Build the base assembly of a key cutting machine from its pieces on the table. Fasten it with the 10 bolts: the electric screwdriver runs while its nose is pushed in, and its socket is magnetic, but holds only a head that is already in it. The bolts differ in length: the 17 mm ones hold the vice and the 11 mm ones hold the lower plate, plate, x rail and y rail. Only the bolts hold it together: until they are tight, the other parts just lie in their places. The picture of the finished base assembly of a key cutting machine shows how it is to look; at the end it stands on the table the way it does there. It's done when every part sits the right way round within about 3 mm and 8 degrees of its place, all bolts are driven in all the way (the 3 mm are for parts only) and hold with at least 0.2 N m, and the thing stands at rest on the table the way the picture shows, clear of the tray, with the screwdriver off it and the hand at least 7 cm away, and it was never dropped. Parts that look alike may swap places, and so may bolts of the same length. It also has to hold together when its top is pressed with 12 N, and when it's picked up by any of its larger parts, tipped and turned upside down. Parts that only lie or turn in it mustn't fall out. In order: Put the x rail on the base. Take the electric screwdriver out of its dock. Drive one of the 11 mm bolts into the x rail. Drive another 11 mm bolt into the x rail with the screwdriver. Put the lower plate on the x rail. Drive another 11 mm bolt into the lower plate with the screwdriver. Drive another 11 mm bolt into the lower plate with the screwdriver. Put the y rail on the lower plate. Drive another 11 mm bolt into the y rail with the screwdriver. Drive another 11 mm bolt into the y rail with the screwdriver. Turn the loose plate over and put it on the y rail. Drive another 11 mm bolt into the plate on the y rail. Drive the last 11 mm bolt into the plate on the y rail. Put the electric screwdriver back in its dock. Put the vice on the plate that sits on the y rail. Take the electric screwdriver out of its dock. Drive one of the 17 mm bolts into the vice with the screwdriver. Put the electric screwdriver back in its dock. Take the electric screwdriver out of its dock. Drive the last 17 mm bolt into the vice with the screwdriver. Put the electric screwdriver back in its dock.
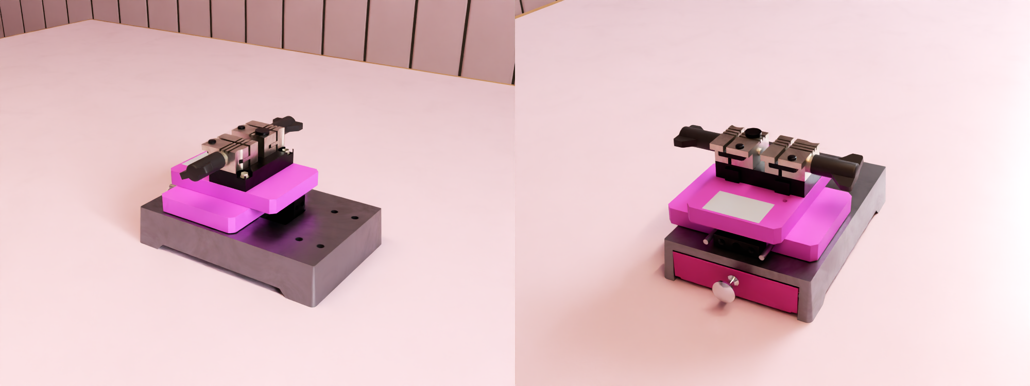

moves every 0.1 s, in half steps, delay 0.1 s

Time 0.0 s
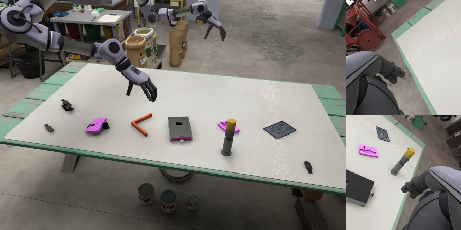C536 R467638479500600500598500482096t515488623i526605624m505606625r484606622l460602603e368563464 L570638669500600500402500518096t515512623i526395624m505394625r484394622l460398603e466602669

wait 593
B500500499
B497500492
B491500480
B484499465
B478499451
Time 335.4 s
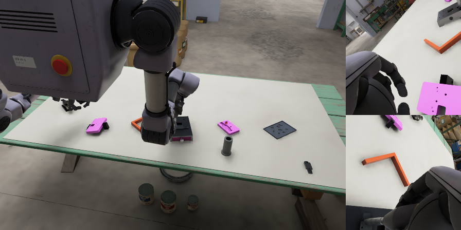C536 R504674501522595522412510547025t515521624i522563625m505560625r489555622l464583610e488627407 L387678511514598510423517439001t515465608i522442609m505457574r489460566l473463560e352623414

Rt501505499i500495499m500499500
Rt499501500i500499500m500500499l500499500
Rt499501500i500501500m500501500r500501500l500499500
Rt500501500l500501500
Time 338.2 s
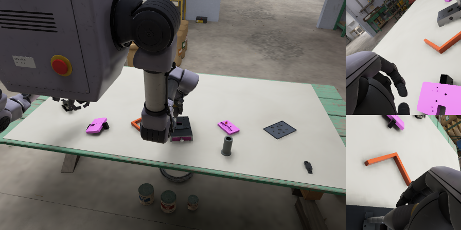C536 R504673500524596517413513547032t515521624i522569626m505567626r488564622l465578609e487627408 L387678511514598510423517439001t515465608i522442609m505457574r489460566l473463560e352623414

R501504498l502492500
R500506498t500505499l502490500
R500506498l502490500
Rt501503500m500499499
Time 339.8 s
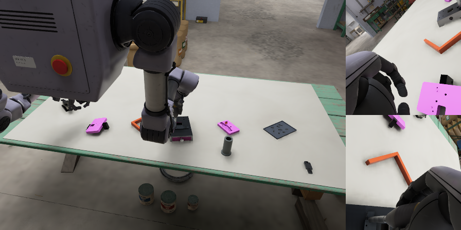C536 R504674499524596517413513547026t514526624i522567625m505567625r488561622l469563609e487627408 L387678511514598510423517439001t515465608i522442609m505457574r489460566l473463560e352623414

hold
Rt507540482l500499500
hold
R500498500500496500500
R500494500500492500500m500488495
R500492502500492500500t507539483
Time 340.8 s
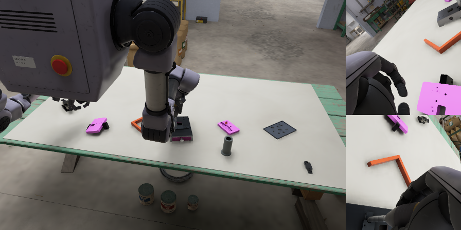C536 R504673500523595519410514542026t515526624i522568626m505567625r488560622l469561609e488627409 L387678511514598510423517439001t515465608i522442609m505457574r489460566l473463560e352623414

R500492500500508502500
R502496500500500500500
R500494502500494500500
R500492502500500500500
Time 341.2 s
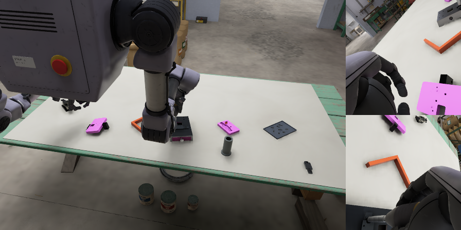C536 R504672499523596518411513543026t515526624i522568626m505567625r488560622l469561609e488627409 L387678511514599510423517439001t515465608i522442609m505457574r489460566l473463560e352623414

R500492502500506500500
R500494500500502500500
R500494500500496500500
hold
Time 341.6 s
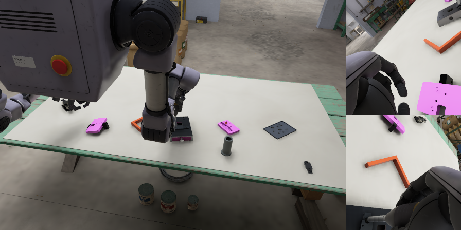C536 R504670500523596518411513544026t515526624i522568626m505567625r488560622l469561609e488627409 L387678511514598510423517439001t515465608i522442609m505457574r489460566l473463560e352623414

hold
hold
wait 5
R500490500
R502482500500502498500
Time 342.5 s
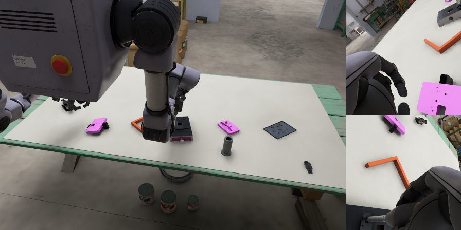C536 R504670500523596518411513543026t515526624i522568626m505567625r488560622l469561609e488627409 L387678511514598510423517439001t515465608i522442609m505457574r489460566l473463560e352623414

R502474501500504498500
R500470502500506500500t505539483
R500470502500506500500
R500476500
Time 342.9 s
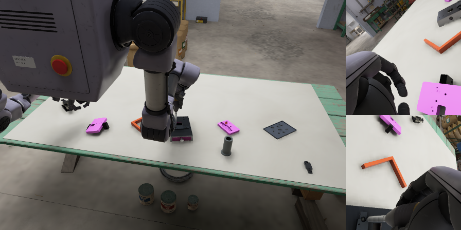C536 R504665500524595518412514546026t515526624i522568626m505567625r488560622l469561609e488627410 L387678511514598510423517439001t515465608i522442609m505457574r489460566l473463560e352623414

R500486500500502500500
hold
R500498500
Rt506539483
hold
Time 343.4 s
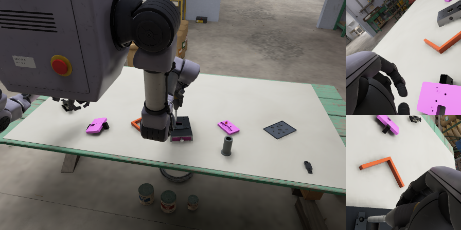C536 R504662500524595517413514547026t515526624i522568626m505567625r488560622l469561609e487627410 L387678511514598510423517439001t515465608i522442609m505457574r489460566l473463560e352623414

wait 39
Ri498474490
hold
hold
hold
hold
hold
hold
hold
hold
hold
hold
hold
hold
hold
hold
hold
hold
hold
hold
hold
hold
hold
hold
hold
hold
hold
hold
hold
hold
Rt506538484
hold
hold
hold
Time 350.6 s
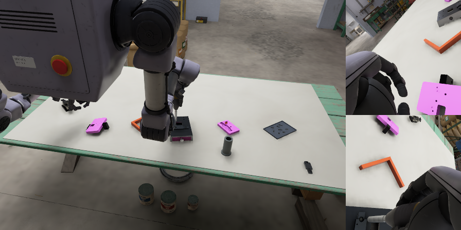C536 R504662500524595517413514547026t515526624i522567626m505567625r488560622l469561609e487627410 L387678511514598510423517439001t515465608i522442609m505457574r489460566l473463560e352623414

hold
hold
hold
hold
hold
hold
hold
hold
hold
hold
hold
hold
hold
hold
hold
hold
hold
hold
hold
hold
hold
hold
hold
Rt505538484
hold
hold
hold
hold
hold
hold
hold
hold
hold
hold
hold
hold
hold
hold
hold
hold
hold
hold
hold
hold
hold
hold
hold
hold
hold
hold
Rm500487495
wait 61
Rt505537485
hold
hold
hold
hold
hold
hold
hold
hold
hold
hold
hold
hold
hold
hold
hold
hold
hold
hold
hold
hold
Rt504537485
Ri498473489
hold
hold
Rt506538485
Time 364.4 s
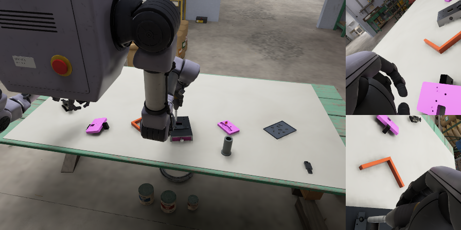C536 R504662500524595517413514547026t514526624i522567625m505566625r488560622l469561609e487627410 L387678511514598510423517439001t515465608i522442609m505457574r489460566l473463560e352623414

hold
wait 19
Li500499501
Lt500505506i500493509m500500507
Lt499519514i502477516m500495525
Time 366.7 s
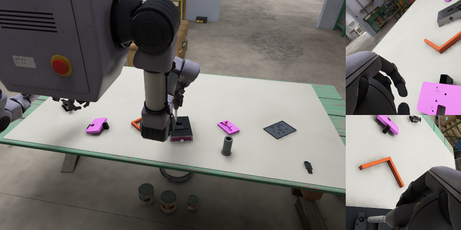C536 R504662500524595517413514547026t514526624i522567625m505566625r488560622l469561609e487627410 L387678511514598510423517439001t515465608i522441610m505457574r489460566l473463560e352623414

Rt507538484 Lt499536516i503462515m500470545
Lt500540508i503465506m500448541
Lt501528501m500448524
Rt505538485 Li501490497m500464506
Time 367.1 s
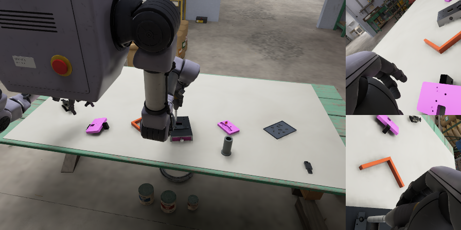C536 R504662500524595517413514547026t516525624i522567625m505566625r488560622l469561609e487627410 L387678511514598510423517439078t515504625i525402626m505420623r489460566l473463560e352623414

Lt500505499m500483501
hold
Lm500497500
Li500499500
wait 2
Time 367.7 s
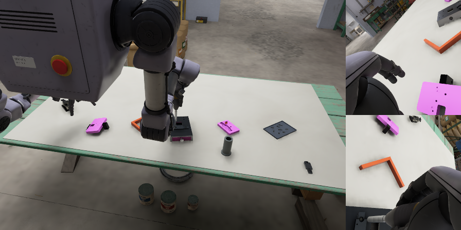C536 R504662500524595517413514547026t516526624i522567625m505566625r488560622l469561609e487627410 L387678511514598510423517439096t515512623i526394624m505394625r489460566l473463560e352623414

R500496500500502500500 Lt500493502i499507502m500503500
R505492495500506500500 L504502501500502500500t500490501i499511501m500506500
R512488489500514500500 L511504502500506498500t500487501i499513501m500509500
R522480479498526500500 L517506502497510497500t500488500i499511500m500510500
R530474469499538502500 L523508503497514495500t500490500i499510500m500511500
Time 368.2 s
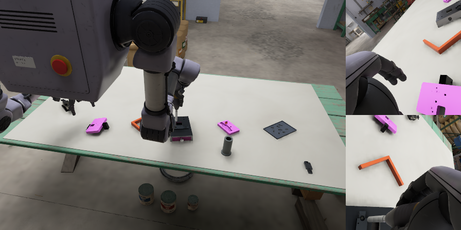C536 R506661498525595516415514551026t516526624i522567625m505566625r488560622l469561609e487627409 L388679511515598510422518440085t515502625i525405626m505399625r489460566l473463560e353624414

R540468462498546500500 L528510504497518495500t500496500i500504500m500511500
R546464459500550500500 L531514501497520495500t500496500i500503500m500505500
R543466463500546500500 L531514501497520495500m500505500
R534476470500538498500 L531514501496520493500t500494500i500502500m500501500l500500499
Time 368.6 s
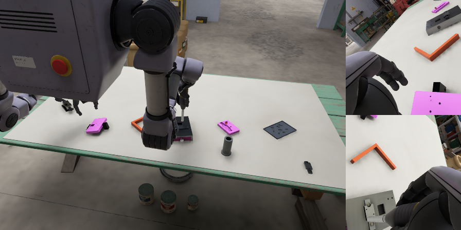C536 R514655490528596506436514576026t516526624i522567625m505566625r488560622l469561609e490628400 L394681511519598505415519450066t515494625i524413626m505412625r489460566l473463560e356625420

R522482479500526498500t504538484 L531514503496520493500t500485499i499507500m500506499r500500498l500500498
R513488485500516498500 L530514503496520493500t500501500i500500499m500501500r500501500l500500499
L527512502497516495500i500499500r500500501l500500501
R501498498 L521510501499512494500t500508500r500500501
